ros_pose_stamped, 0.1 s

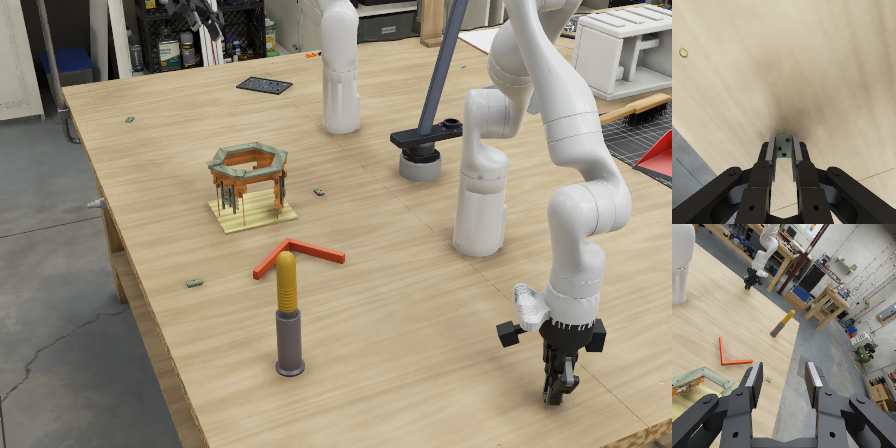R 492 -22 412, 0 93 -38, 79 23 56, 44. L 210 760 34, 0 0 -100, -46 -89 0, 15. Camera 864 1395 827, -36 -78 -51, -91 42 0
right_pose: {position: {x: 0.4919, y: -0.0216, z: 0.4120}, orientation: {x: -0.369, y: -0.743, z: -0.501, w: 0.246}}
right_gripper: {position: 0.0442}
left_pose: {position: {x: 0.2102, y: 0.7595, z: 0.0341}, orientation: {x: 0.972, y: -0.235, z: 0.000, w: 0.001}}
left_gripper: {position: 0.0150}

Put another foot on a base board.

right_pose: {position: {x: 0.5007, y: -0.0547, z: 0.3989}, orientation: {x: -0.361, y: -0.668, z: -0.571, w: 0.311}}
left_pose: {position: {x: 0.2160, y: 0.7456, z: 0.0654}, orientation: {x: 0.972, y: -0.235, z: 0.005, w: 0.013}}
left_gripper: {position: 0.0000}
